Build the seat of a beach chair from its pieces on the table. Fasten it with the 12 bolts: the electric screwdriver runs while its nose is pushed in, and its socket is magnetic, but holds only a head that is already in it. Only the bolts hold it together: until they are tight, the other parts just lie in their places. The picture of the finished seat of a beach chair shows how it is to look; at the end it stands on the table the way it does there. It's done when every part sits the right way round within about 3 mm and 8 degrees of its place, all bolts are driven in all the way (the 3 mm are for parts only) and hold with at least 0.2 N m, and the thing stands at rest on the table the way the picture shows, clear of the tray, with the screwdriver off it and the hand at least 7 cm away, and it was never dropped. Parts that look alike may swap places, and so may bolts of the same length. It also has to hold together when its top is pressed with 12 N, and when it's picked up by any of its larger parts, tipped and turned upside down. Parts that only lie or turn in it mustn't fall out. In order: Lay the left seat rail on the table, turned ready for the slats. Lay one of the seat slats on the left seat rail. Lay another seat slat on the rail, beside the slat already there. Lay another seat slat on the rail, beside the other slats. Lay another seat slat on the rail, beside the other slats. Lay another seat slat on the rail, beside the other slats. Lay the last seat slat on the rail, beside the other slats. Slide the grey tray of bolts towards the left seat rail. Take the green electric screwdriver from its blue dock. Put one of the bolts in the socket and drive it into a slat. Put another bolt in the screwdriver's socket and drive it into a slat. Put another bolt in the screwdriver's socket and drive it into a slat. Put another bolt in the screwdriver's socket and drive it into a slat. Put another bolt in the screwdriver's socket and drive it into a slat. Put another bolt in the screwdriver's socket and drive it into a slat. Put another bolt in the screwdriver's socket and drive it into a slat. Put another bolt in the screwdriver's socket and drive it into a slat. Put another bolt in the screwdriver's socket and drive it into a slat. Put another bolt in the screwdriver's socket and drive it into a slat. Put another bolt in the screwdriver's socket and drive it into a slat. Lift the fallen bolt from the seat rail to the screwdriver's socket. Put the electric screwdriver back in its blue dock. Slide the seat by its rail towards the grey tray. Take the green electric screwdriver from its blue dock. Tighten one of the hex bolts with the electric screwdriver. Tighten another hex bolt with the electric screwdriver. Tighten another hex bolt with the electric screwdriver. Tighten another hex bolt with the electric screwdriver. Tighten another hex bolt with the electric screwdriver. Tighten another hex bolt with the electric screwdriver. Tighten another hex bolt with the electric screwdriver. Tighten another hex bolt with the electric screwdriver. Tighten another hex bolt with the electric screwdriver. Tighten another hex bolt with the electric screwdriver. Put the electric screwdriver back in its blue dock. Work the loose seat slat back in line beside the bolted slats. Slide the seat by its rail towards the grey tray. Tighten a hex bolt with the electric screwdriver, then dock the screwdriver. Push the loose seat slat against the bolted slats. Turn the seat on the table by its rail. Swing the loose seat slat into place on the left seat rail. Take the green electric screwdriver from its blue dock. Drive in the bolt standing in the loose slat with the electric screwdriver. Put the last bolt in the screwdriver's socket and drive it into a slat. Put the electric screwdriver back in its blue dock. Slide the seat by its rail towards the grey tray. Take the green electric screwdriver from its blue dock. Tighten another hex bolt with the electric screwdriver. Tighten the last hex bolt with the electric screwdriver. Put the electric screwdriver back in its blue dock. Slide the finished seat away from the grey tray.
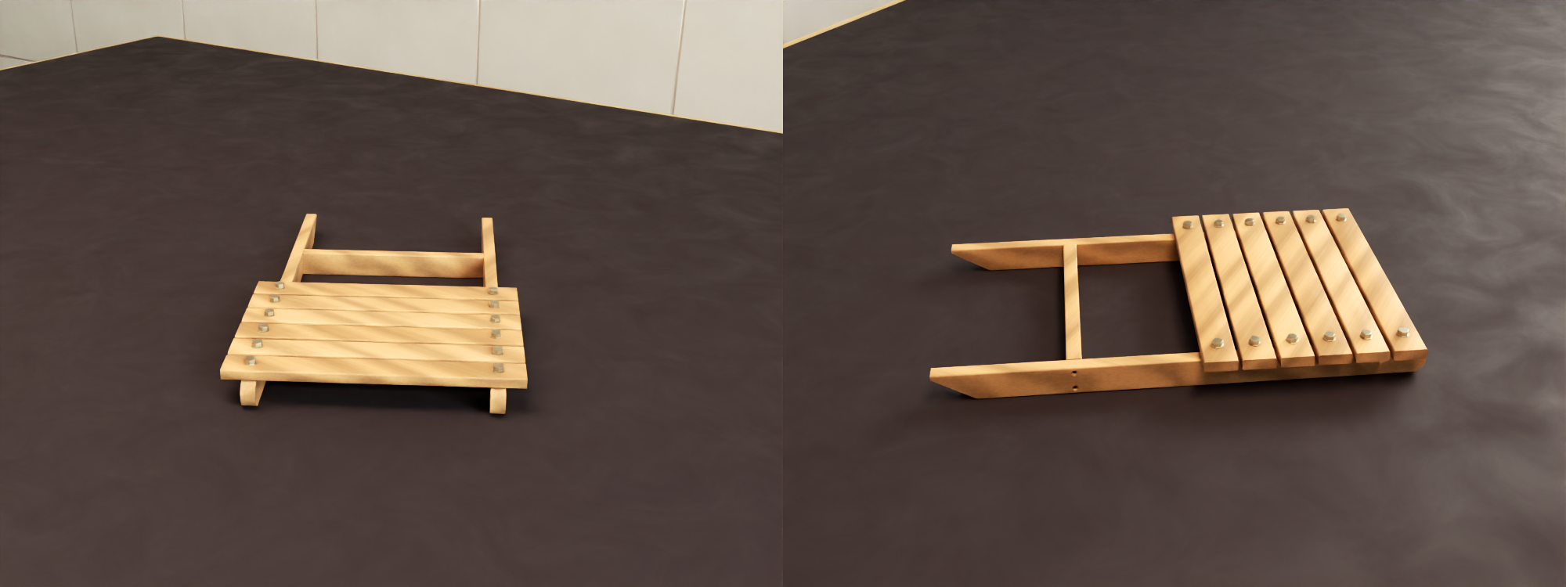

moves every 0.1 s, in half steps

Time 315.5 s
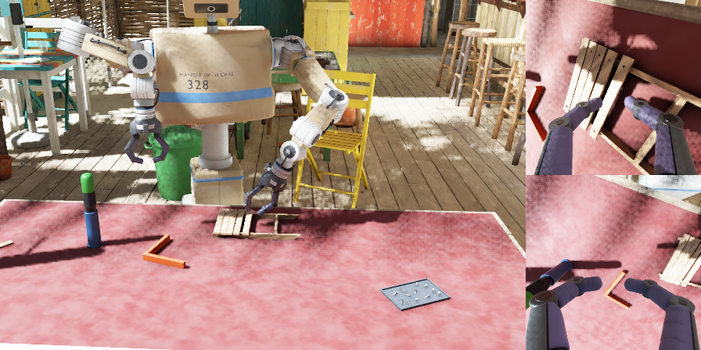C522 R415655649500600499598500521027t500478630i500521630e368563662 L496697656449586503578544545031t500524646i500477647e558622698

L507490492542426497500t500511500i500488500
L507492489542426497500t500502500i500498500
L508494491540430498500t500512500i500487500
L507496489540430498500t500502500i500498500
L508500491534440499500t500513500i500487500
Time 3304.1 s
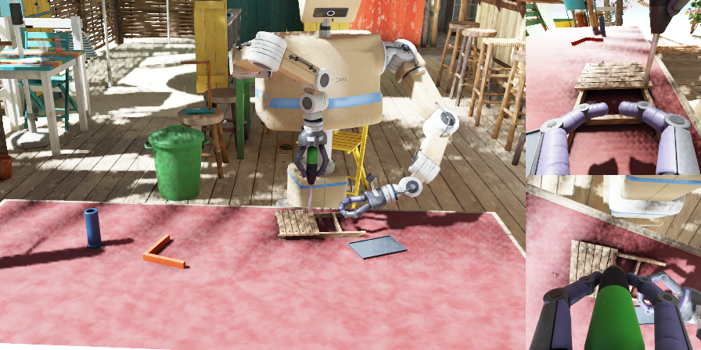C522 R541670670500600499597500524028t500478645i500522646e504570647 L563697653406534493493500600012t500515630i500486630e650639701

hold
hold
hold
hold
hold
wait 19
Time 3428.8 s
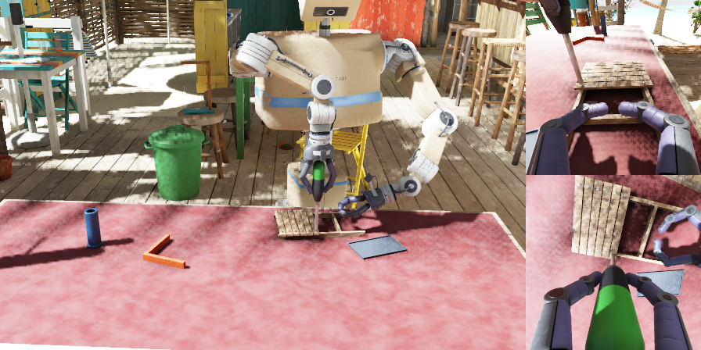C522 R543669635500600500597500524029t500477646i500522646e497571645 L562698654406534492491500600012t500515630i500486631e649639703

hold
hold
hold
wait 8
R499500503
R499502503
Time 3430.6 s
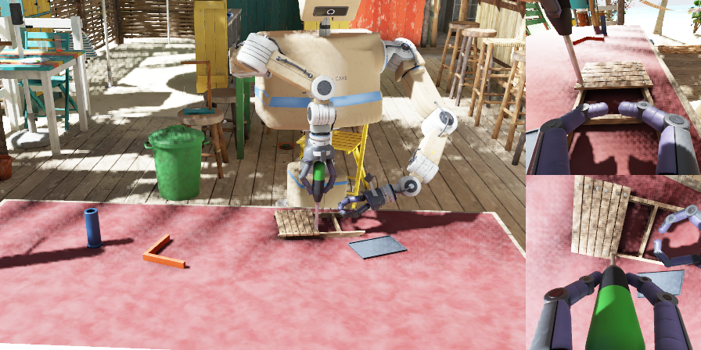C522 R543670635500600500597500524029t500477646i500522646e497571645 L562697653406534492491500600012t500515630i500486631e649639702

R498502501
hold
hold
hold
hold
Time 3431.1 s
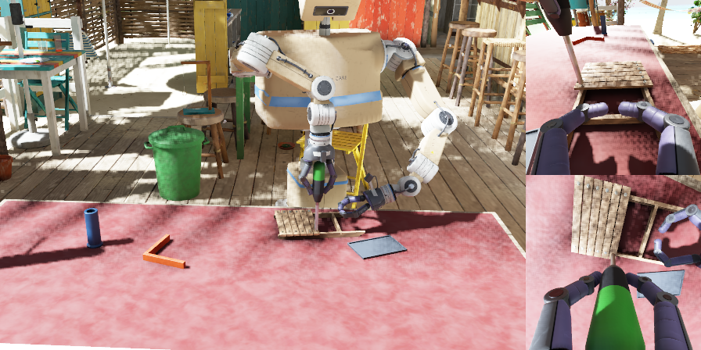C522 R543670635500600500597500524029t500477646i500522646e498571645 L562698654406534492491500600012t500515630i500486631e649639702

R498502504
hold
hold
R498502501
hold
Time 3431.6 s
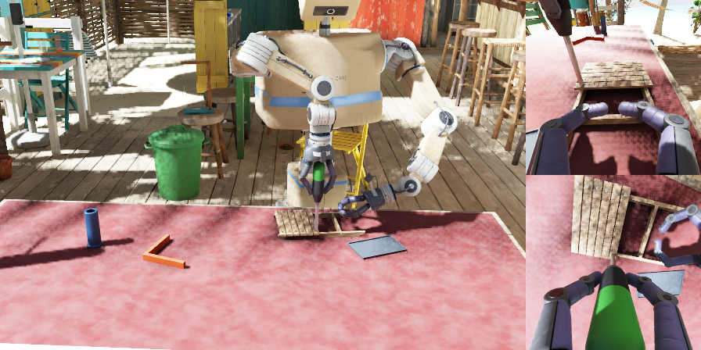C522 R543670635500600500597500524029t500477646i500522646e498571645 L562698654406534492491500600012t500515630i500486631e649639702

hold
hold
R499502503
hold
R498498504
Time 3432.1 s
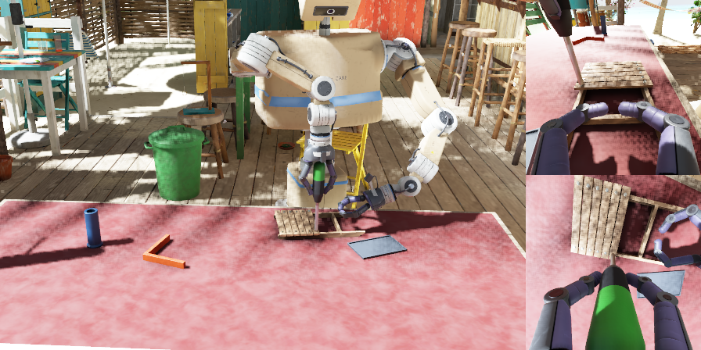C522 R543670635500600500597500524029t500477646i500522646e498571645 L562698654406534492491500600012t500515630i500486631e649639702

hold
R498498501
hold
hold
hold
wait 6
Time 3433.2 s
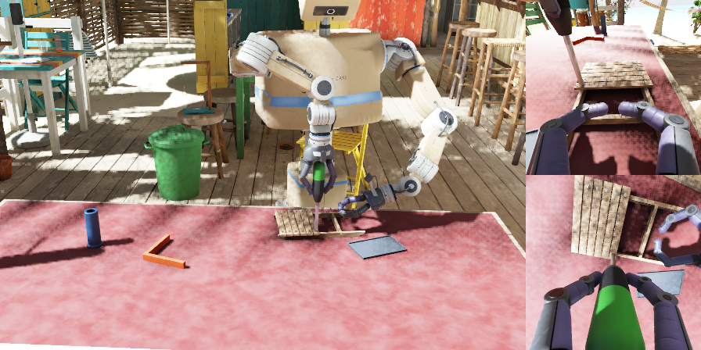C522 R543670635500600500597500524029t500477646i500522646e498571645 L562698654406534492491500600012t500515630i500486631e649639702

hold
hold
hold
hold
hold
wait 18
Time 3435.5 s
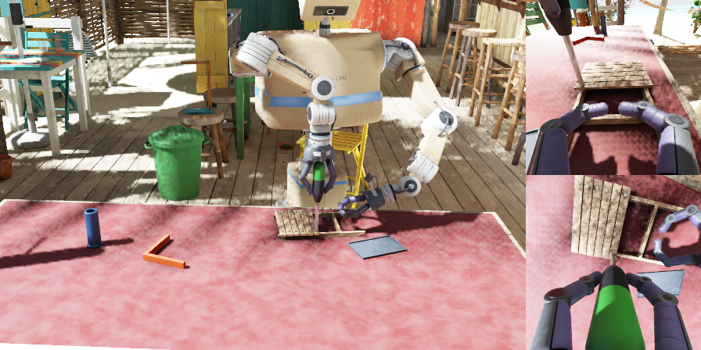C522 R543670635500600500597500524029t500477646i500522646e498571645 L562698654406534492491500600012t500515630i500486631e649639702

hold
hold
hold
hold
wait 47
R499502503
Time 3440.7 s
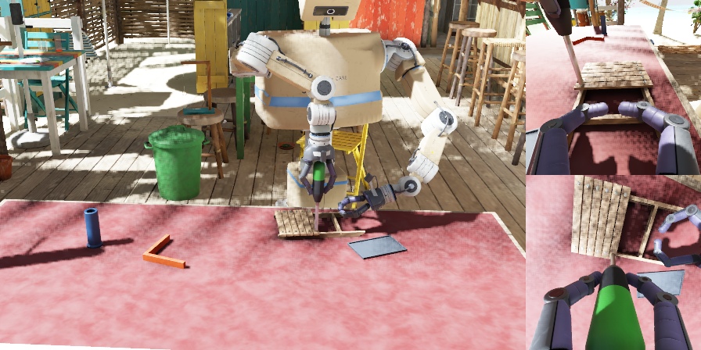C522 R543670635500600500597500524029t500477646i500522646e498571645 L562698654406534492491500600012t500515630i500486631e649639702

R498504504
R497504502
R497504502
hold
hold
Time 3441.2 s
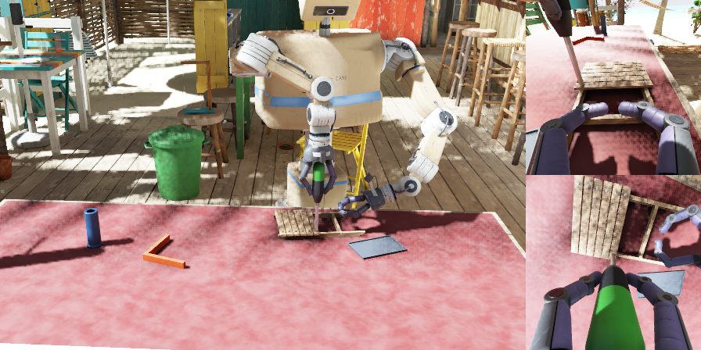C522 R543671635500600500597500524029t500477646i500522646e497571645 L562698654406534492491500600012t500515630i500486631e649639702

Rt500522491
hold
hold
hold
R499498503
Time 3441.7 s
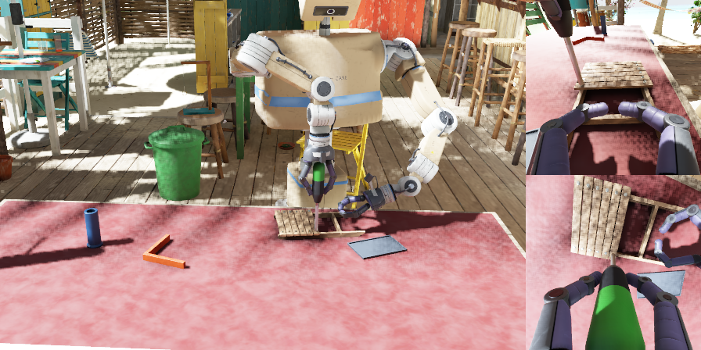C522 R543671635501600500597500524029t500477646i500522646e497571645 L562698654406534492491500600012t500515630i500486631e649639702

hold
R499498503
hold
hold
hold
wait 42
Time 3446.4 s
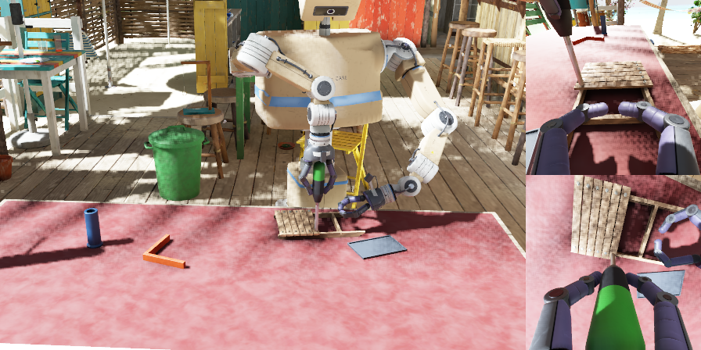C522 R543670635500600500597500524029t500477646i500522646e498571645 L562698654406534492491500600012t500515630i500486631e649639702

hold
hold
hold
hold
hold
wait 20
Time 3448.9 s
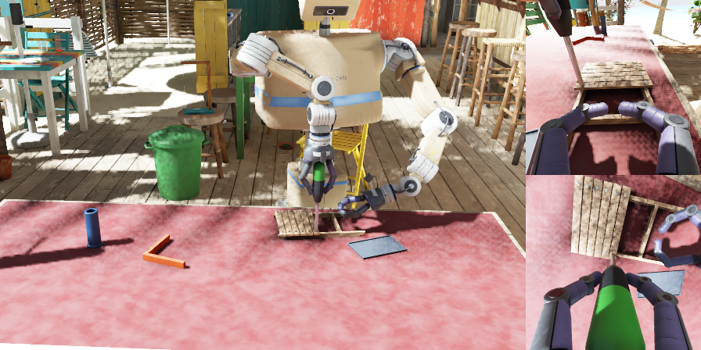C522 R543670635500600500597500524029t500477646i500522646e498571645 L562698654406534492491500600012t500515630i500486631e649639702

hold
hold
hold
hold
hold
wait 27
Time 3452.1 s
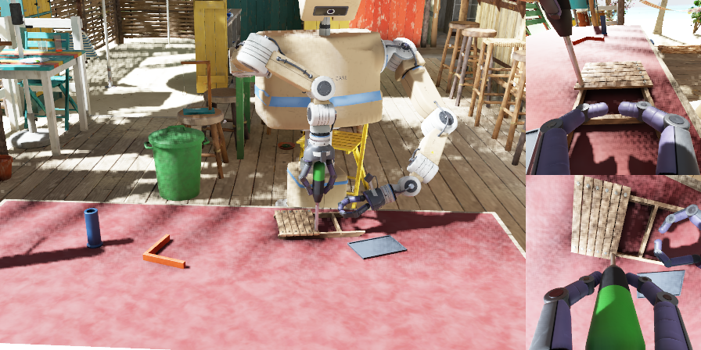C522 R543670635500600500597500524029t500477646i500522646e498571645 L562698654406534492491500600012t500515630i500486631e649639702

hold
hold
hold
hold
hold
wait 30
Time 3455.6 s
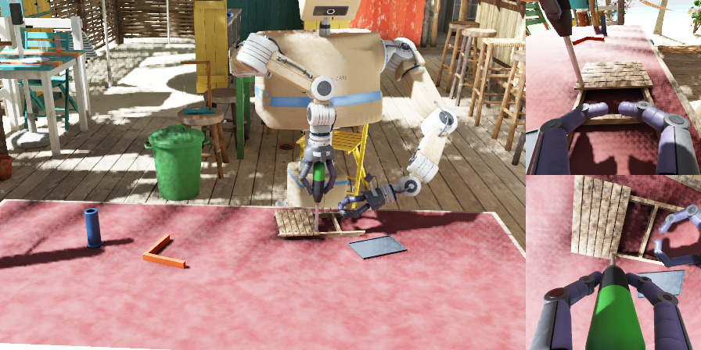C522 R543670635500600500597500524029t500477646i500522646e498571645 L562698654406534492491500600012t500515630i500486631e649639702

hold
hold
hold
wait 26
R498496504
R494496506498500497500
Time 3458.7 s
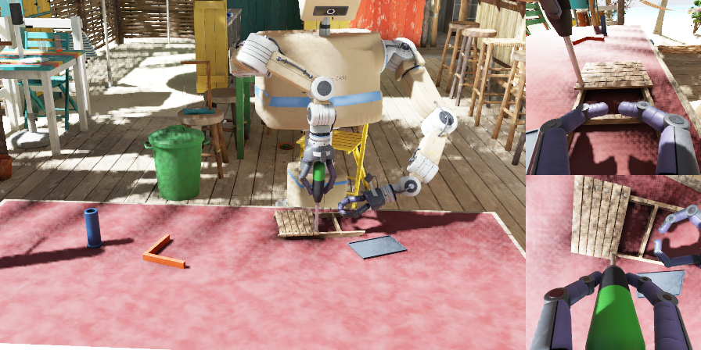C522 R543670635500600500597500524029t500477646i500522646e497571645 L562698654406534492491500600012t500515630i500486631e649639702

R480498514490500487500
R466498524480500477500 L499496503
R459502533476500470500i500469486
R461506536476500470500
R465510536476500470500e419528503
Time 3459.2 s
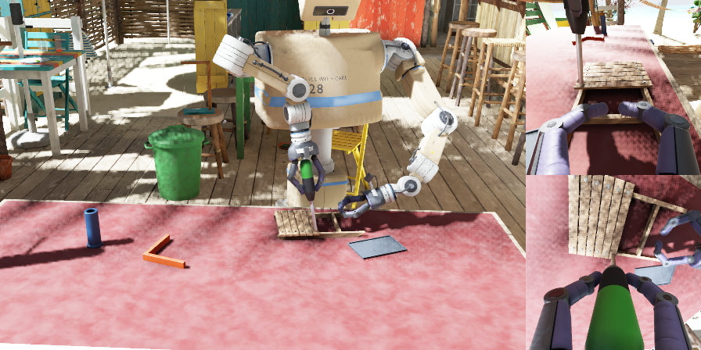C522 R536671641520597483595485526029t500477646i500522646e479572644 L562697654406534492491500600012t500515630i500486631e649639703

R470510531480500473500
R482502520488500484500
R494492506
R501484502
R503474501501500502500
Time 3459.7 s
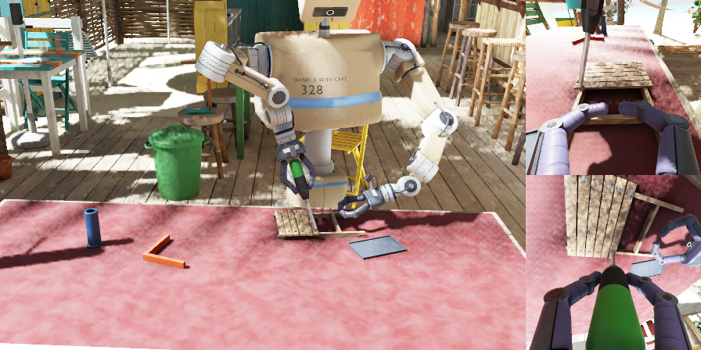C522 R532672644532591474593476528029t500477646i500522646e468576645 L562697653406534492491500600012t500515630i500486631e650639703

R504462502507500508500
R503448501512500516500
R504434500520500527500e548422516
R504424500527500535500
R503428498526500533500
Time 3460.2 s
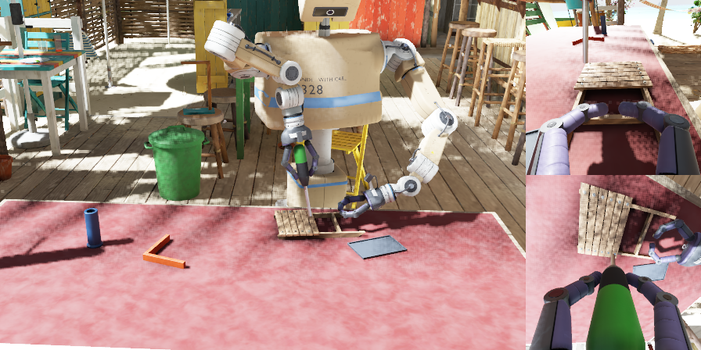C522 R532661644519597484596486526029t500477646i500522646e476561648 L562697653406534492491500600012t500515630i500486631e649639703

R503436498523500528500
R503450498515500519500
R503464501509500511500
R499480503504500507500
hold
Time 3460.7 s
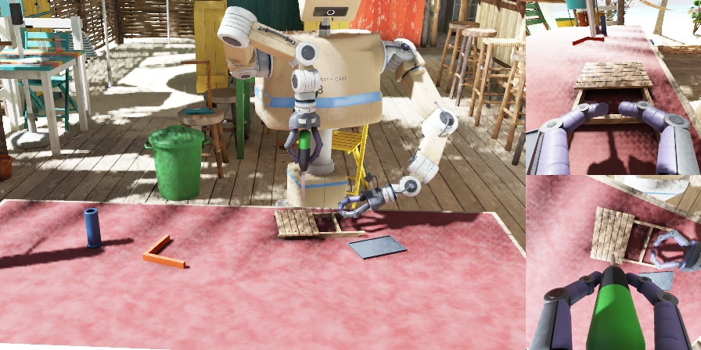C522 R532648644501600499597499525029t500477646i500523646e484554651 L562697654406534492491500600012t500515630i500486631e650639703

hold
hold
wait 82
R499490503 L501492502
R498468501 L501470502
R493446495499502498500e488470519 L506446503499500498500
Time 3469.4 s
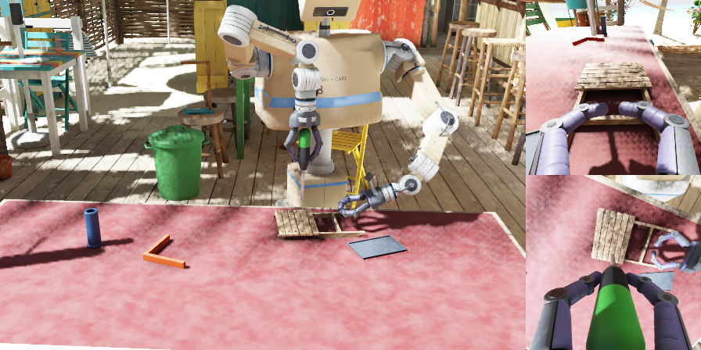C522 R532646644500600500597500525029t500477646i500523646e483552652 L562695653406534492491500600012t500515630i500486631e651639703

R483436478499512498500 L526436508492504491500
R470438460500524500500 L548434511484510479500
R453456439500542500500 L571446515473516465500
R438472425500558500500 L589454518465524451500e572414493
R431488417500570500500 L595466524461532444500
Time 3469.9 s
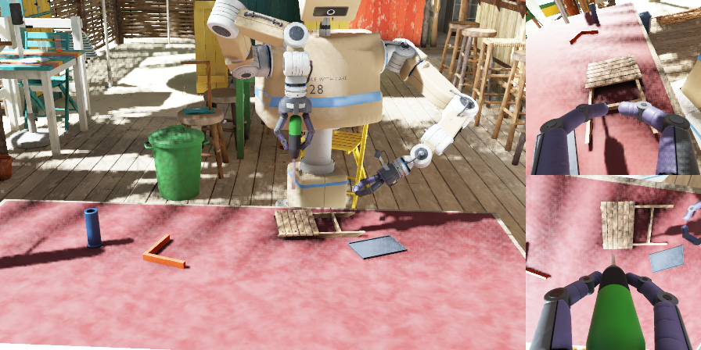C522 R523634631501600500600499496029t500477646i500522646e475548655 L577682656417554492503519598012t500515630i500486631e668625704

R433496416500576500500 L593472525463538440500
R435498420499574498500e491518489 L589478522467544438500
R437500423499568498500 L588480521471548438500
R444500431498556501500 L589482522476550438500
R457502446498540501500 L589484522481552439500
